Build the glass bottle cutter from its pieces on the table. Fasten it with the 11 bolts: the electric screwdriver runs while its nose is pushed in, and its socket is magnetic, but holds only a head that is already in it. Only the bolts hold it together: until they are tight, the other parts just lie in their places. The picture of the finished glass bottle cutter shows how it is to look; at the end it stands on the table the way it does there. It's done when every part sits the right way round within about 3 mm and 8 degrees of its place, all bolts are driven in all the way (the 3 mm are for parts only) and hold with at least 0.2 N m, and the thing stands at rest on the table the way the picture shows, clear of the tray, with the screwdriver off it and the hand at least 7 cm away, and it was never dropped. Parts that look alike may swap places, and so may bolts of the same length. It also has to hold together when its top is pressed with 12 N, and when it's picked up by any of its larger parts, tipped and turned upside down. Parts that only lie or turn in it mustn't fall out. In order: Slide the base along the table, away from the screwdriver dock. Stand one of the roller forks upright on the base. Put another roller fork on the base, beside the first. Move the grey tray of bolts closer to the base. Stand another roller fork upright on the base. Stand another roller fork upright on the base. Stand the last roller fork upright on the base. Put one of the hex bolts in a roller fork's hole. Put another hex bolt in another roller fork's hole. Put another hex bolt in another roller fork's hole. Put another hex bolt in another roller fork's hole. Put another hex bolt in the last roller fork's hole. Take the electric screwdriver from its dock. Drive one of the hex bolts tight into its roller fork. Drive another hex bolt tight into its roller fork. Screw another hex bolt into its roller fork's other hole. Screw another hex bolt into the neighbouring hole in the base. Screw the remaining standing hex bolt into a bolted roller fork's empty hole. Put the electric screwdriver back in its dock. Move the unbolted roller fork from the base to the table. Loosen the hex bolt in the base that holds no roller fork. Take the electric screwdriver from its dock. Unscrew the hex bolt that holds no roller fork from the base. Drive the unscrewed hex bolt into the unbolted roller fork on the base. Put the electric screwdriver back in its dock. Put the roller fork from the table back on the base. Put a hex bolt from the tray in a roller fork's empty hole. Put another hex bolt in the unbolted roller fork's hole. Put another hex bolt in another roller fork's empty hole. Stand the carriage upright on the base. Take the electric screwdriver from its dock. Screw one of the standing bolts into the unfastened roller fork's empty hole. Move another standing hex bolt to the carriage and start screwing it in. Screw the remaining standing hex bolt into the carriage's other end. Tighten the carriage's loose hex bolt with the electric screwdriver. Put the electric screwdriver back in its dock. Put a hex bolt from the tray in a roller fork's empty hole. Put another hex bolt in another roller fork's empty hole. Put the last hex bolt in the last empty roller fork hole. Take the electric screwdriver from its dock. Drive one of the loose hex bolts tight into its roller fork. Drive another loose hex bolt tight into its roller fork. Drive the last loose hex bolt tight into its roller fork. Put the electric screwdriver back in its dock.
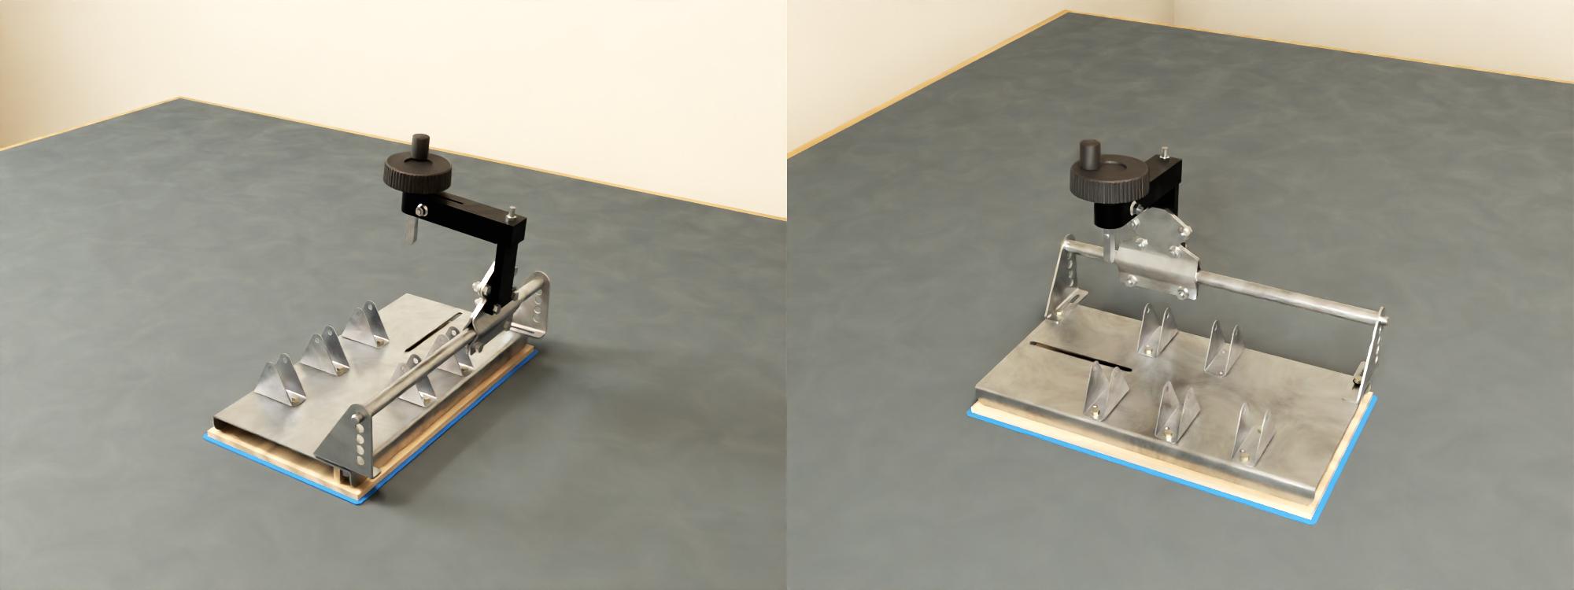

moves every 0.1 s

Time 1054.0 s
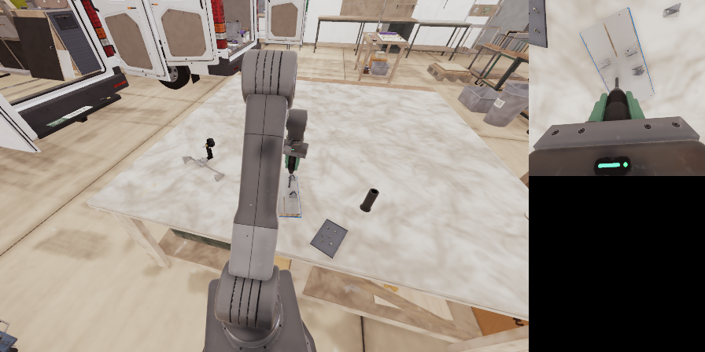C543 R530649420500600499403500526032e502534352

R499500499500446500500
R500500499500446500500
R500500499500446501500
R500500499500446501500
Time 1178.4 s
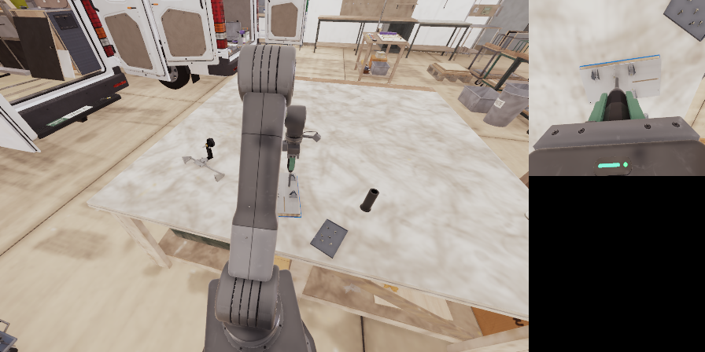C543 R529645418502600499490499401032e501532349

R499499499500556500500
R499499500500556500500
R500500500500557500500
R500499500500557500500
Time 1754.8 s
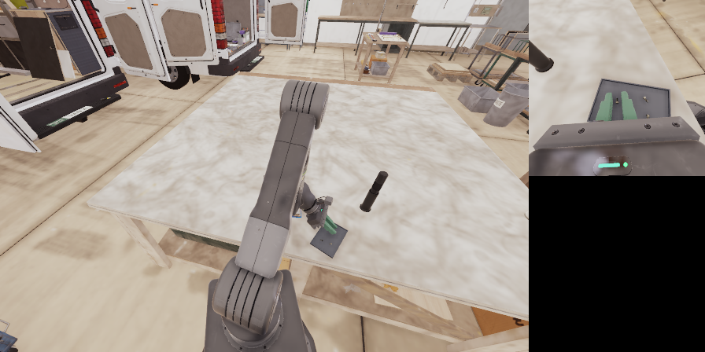C543 R570680360568567471461500408016e522551365

R499501499
R499503500
R499505500
R499507499
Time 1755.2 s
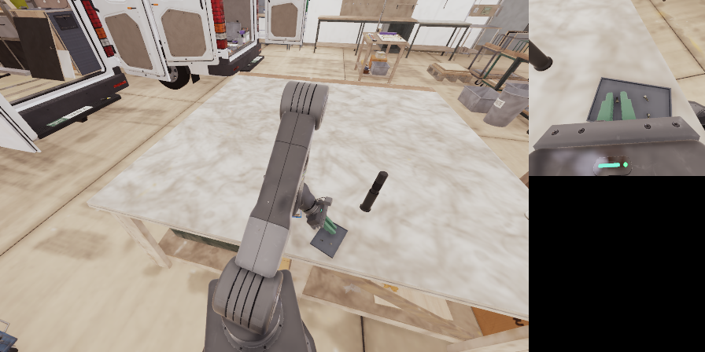C543 R570681360568567471461500408013e523553366

R500506499
R500503500
R500501500500500500503
hold
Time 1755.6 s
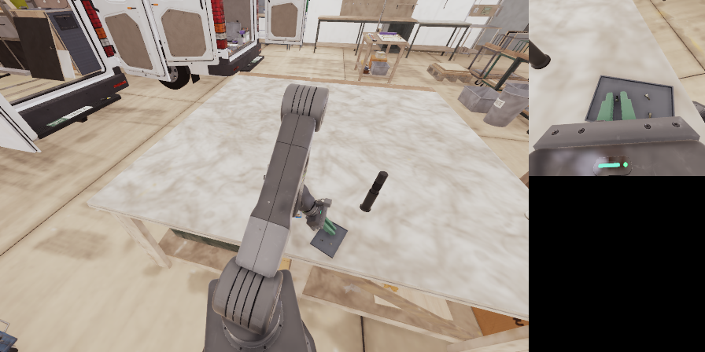C543 R570683361568567471461500408013e523554367

hold
R499501499500499500497
hold
R499501499500500500500
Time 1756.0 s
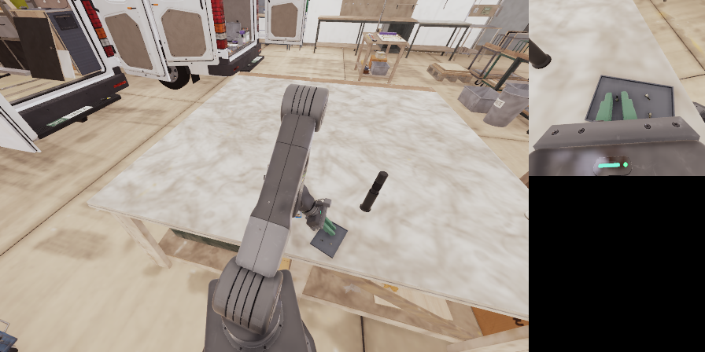C543 R570683361569567471462500408016e523554367

hold
R500501499
hold
hold
hold
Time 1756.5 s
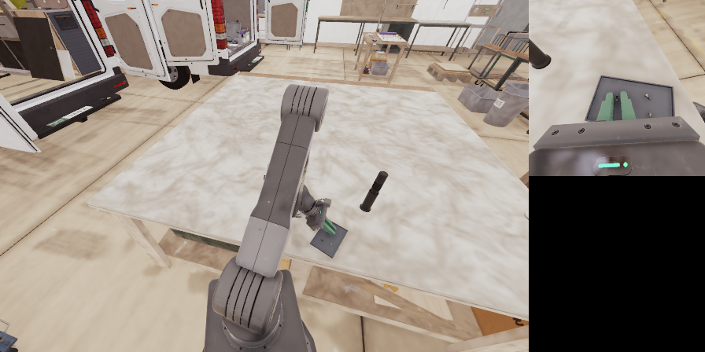C543 R570683361569566471461500408013e523555367

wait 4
R499501499500500500503
R499501499500500500503
R500501499500500501503
R500501499500500501503
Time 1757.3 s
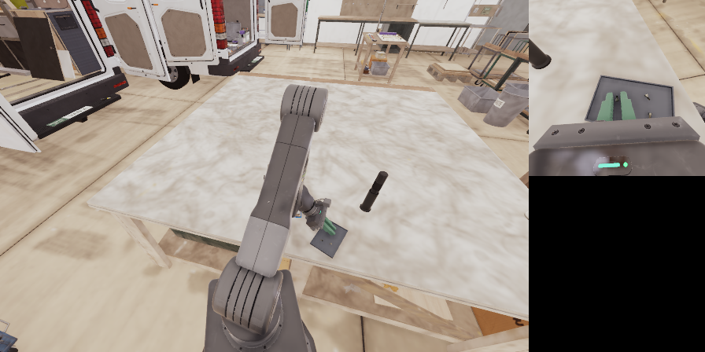C543 R570683361569566471461500408013e523555367

R500501499500500500503
R499501499500500500503
R499501499500500501497
hold
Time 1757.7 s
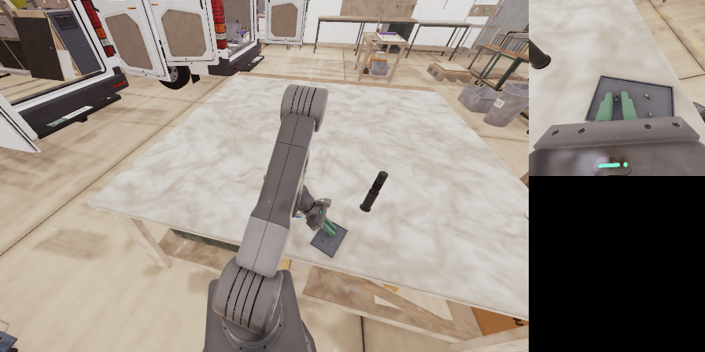C543 R570683361569566471461500408016e523555367

hold
hold
hold
R500501499500500500497
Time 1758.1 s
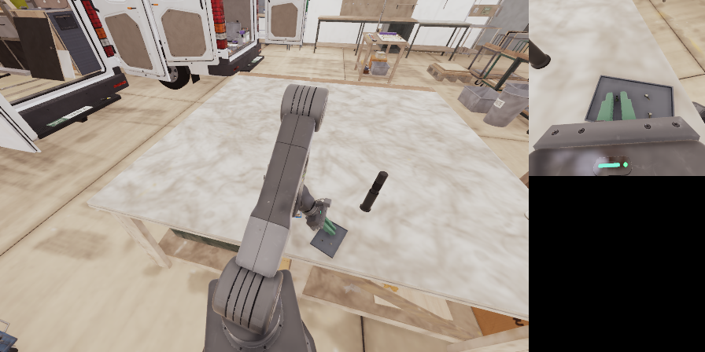C543 R570683361569567471461500408013e523554367

hold
R500501499501500500497
hold
hold
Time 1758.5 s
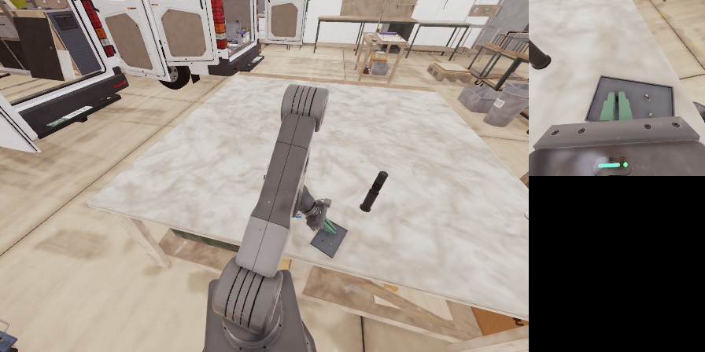C543 R570683361569567471461500408006e523554367

hold
R499501499500500501497
hold
R499501499500500500500
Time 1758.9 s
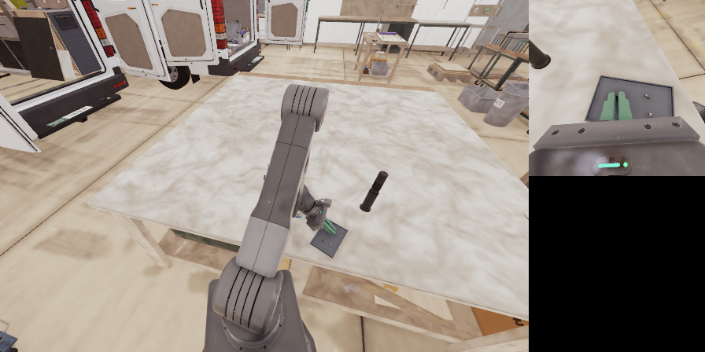C543 R570683360569567471461500408006e523554367

R499501499500500500507
hold
hold
hold
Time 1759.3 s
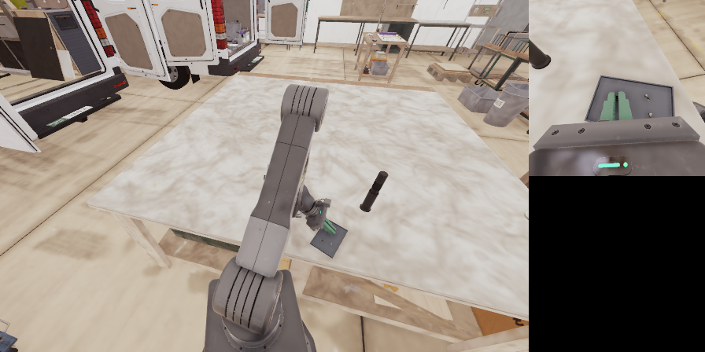C543 R570683360569566471461500408006e523555367

R500499499
R500495499
R499490501501500502500
R498487503502499504500
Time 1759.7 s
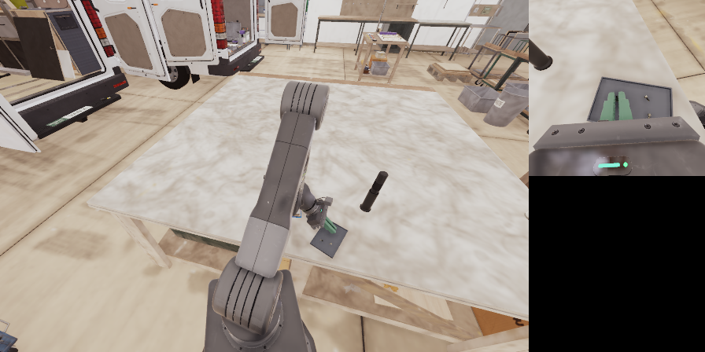C543 R570681361567568472461500408006e523552365

R496487507503498508500
R493490512505497513500
R491492516506497516500
R490492517507497518500
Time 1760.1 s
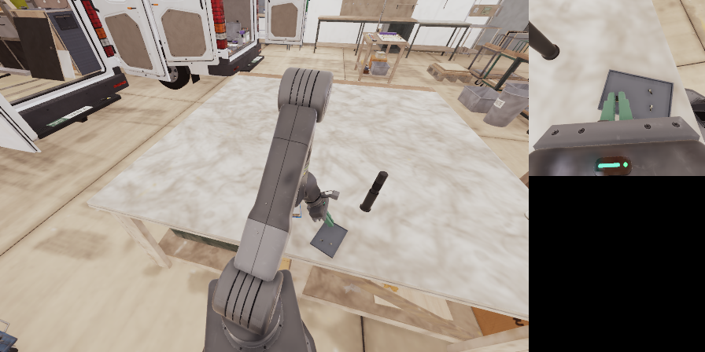C543 R567677366556580478465499406006e521543358

R489493517507496519500
R488494518507496519500
R489494518506496519500
R489494518506496519500
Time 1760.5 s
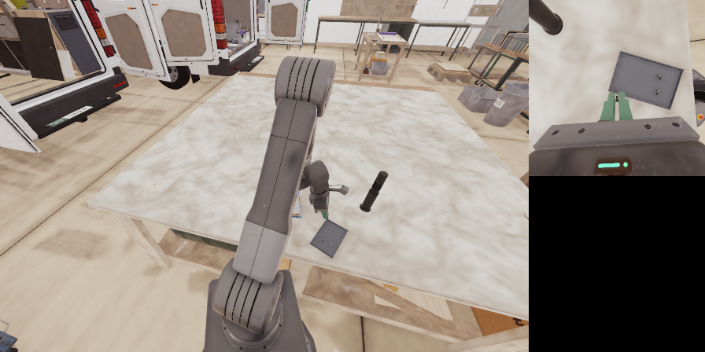C543 R563674374530595491471500404006e519537351

R488495516506496520500
R487496517505496520500
R487496518505496520500
R487497518504496520500
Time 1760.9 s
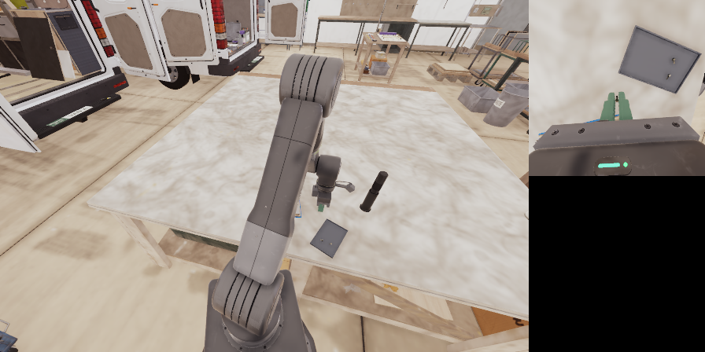C543 R558673382502600500476500403006e521535348

R486497517504496520500
R487496517504496520500
R487495517504496521500
R487495517504496521500
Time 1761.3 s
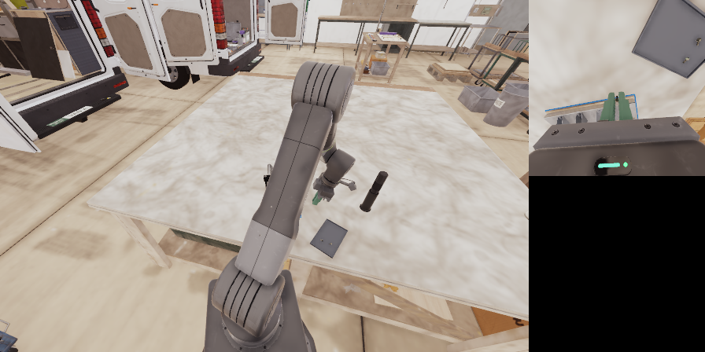C543 R553671390473596505482500402006e527539349

R488495517504496520500
R488496516503496520500
R488497515502496520500
R489498514502496520500
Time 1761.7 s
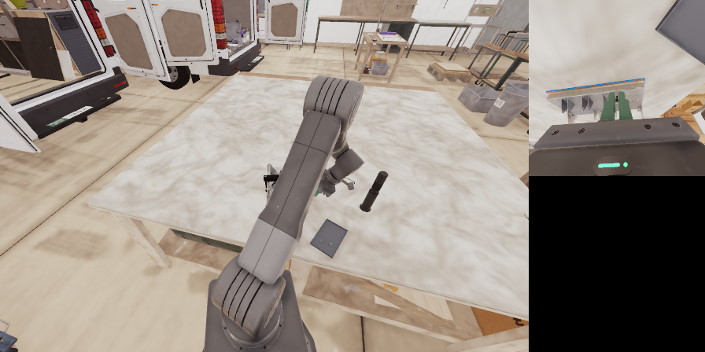C543 R548670398446584506488500401006e535546353

R489499514502496520500
R489499514502496520500
R489500513502497518500
R491502510501498514500
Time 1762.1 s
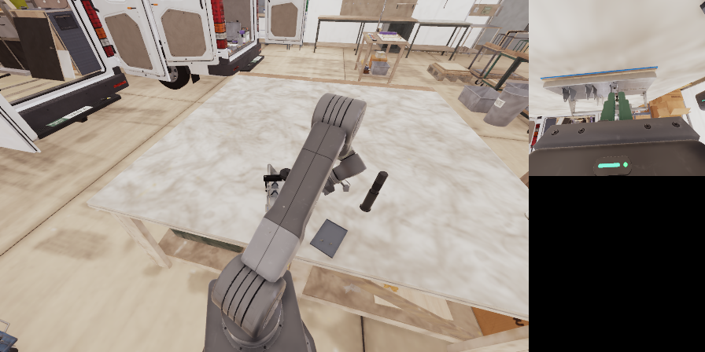C543 R543670404426567505493500400006e542557359

R493503506501498509500
R494504503501499505500
R496503500500500502500
hold
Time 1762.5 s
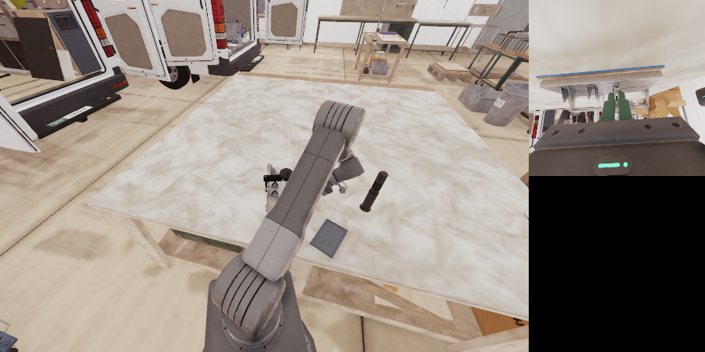C543 R542671405421561504495500400006e544563362

hold
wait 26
R498501500
R497505500
R496509500
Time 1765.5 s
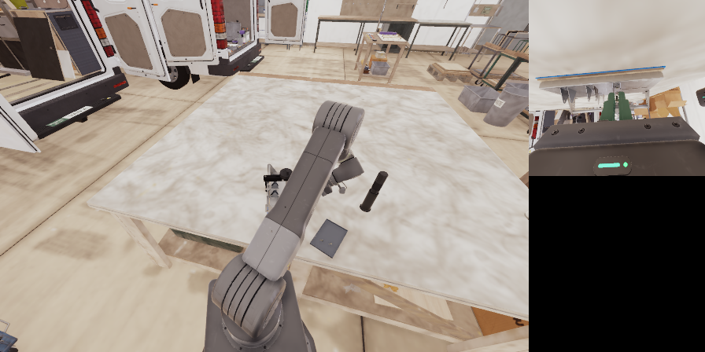C543 R541673406421561504495500400006e544563362

R494512499
R493512499
R494510499
R495507499
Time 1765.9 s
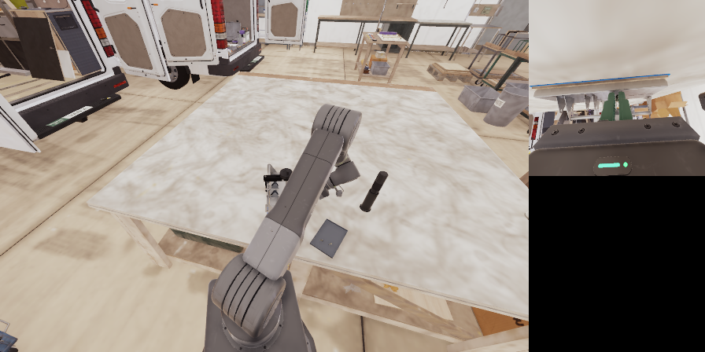C543 R539677406421561504495500400006e544566364

R496504499
R497502500
R498501500
R499501499
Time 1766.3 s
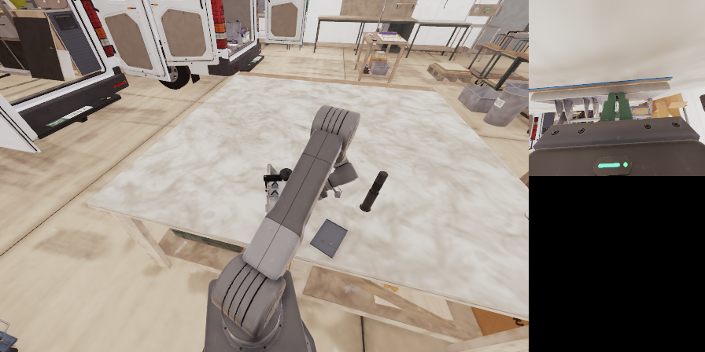C543 R538679406421561504495500400006e544567365

R499500498
R499500497
hold
R499499498
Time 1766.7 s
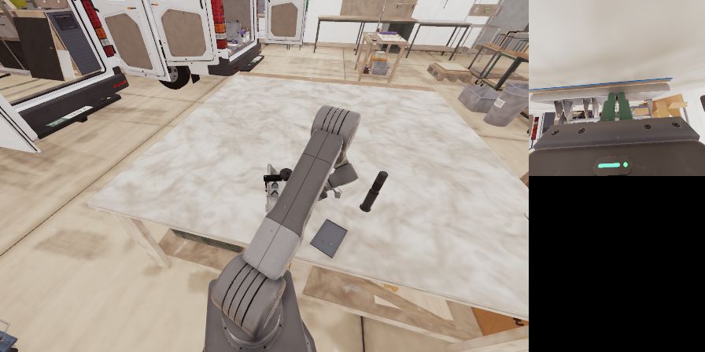C543 R538680405421561505494500400006e544567365

R499499499
R499499500
hold
R499500499
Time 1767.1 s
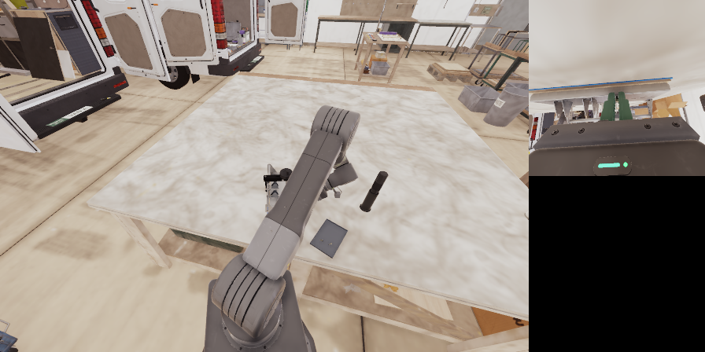C543 R538680406421561504495500400006e544567365

R499500497
hold
R499500499
hold
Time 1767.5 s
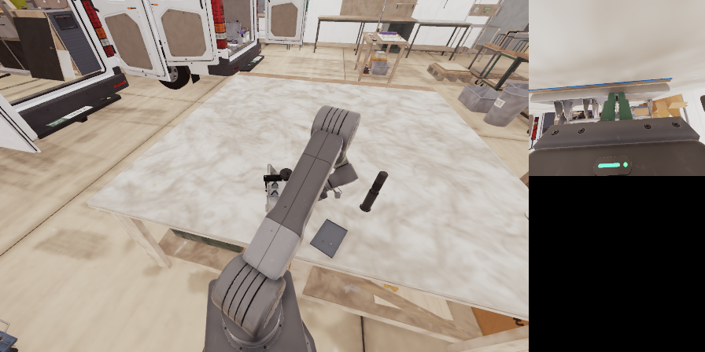C543 R538680405421561504495500400006e544567365

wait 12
R499499499500500500514
R499499499500500500503
hold
R500499499
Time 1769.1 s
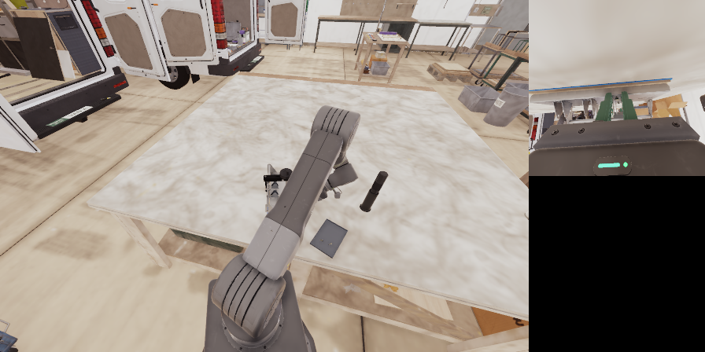C543 R538680405421561504495500400017e544567365

R501498499500500500497
R504494499
R506490499
R506489499
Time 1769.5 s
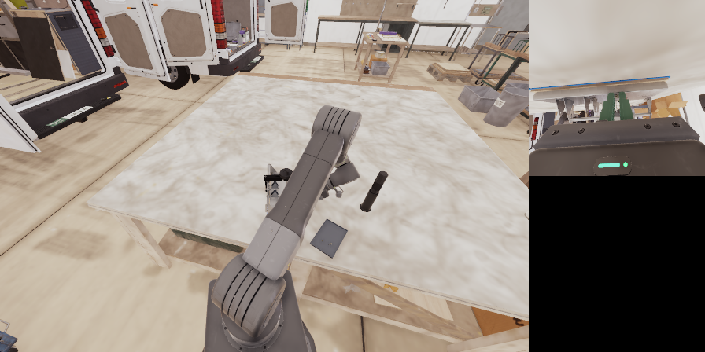C543 R540678405421561504495500400010e544567364

R504492499
R502495499500500500497
R500498499
hold
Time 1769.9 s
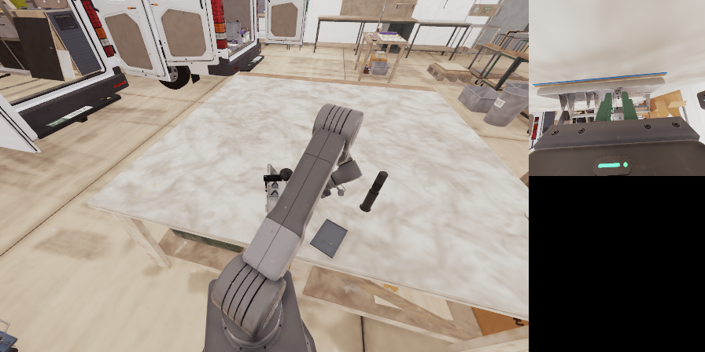C543 R541676405421561504495500400017e545565363

hold
R499499499501500500497
hold
hold
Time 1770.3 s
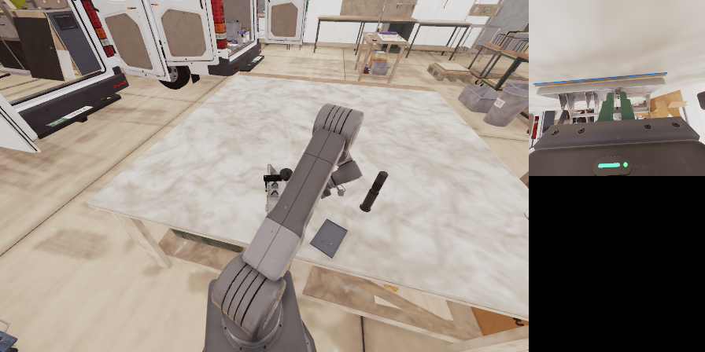C543 R541676405421561504495500400011e545565363

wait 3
R500499499500500500503
hold
hold
R499500499
R499500499500500500497
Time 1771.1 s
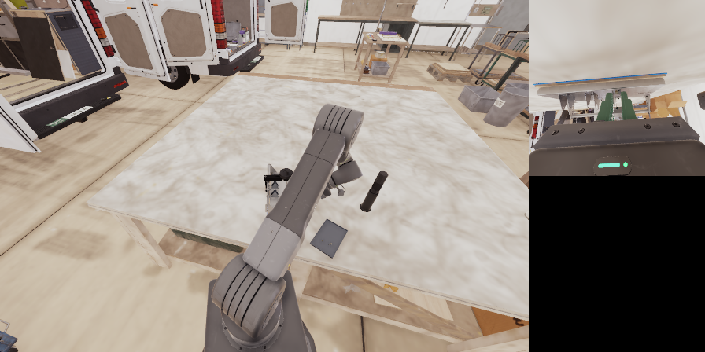C543 R541676405421561504495500400014e545566363

R499499499
hold
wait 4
R499499499500500499503
hold
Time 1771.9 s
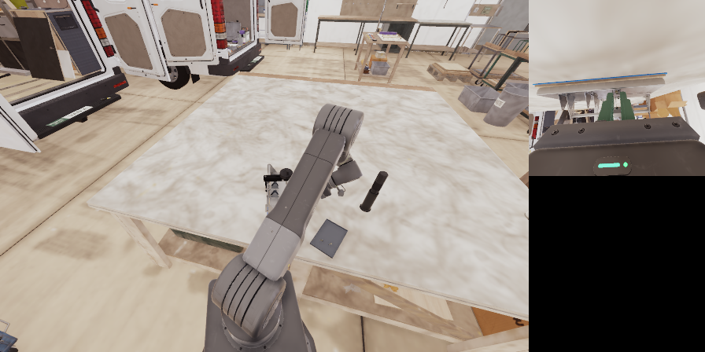C543 R541676405421561504495500400011e545565363

hold
hold
R500499499500500500497
hold
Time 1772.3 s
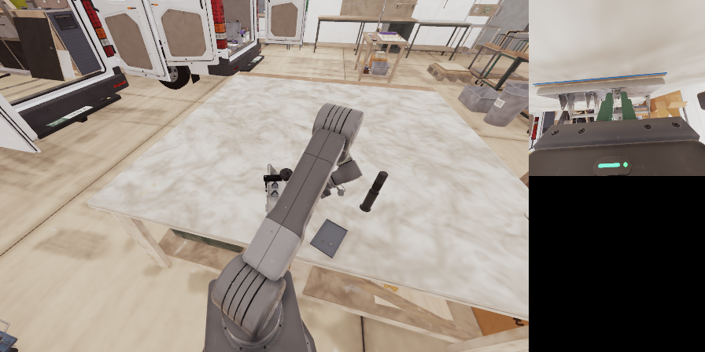C543 R541676405421562504495500400014e544565363

hold
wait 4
R499500499500500500503
hold
hold
